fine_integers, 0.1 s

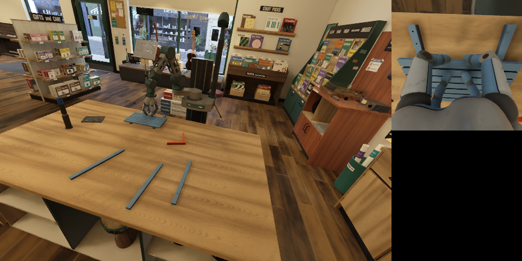R 383 -311 45, 0 -6 -100, 68 73 -4, 43, tips 0 -31 157, 31 0 158, 0 31 157, -31 0 157. Base. Camera 1578 340 695, -84 -16 -51, -24 96 10
38320,-31110,4526,11460,28989,-863,4335,0,-3134,15722,3115,0,15759,0,3101,15748,-3122,0,15716,0,0,0

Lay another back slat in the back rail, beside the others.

38321,-31113,4571,11460,28989,-863,4589,0,-3228,15720,3270,0,15755,0,3266,15743,-3287,0,15712,1,0,-1
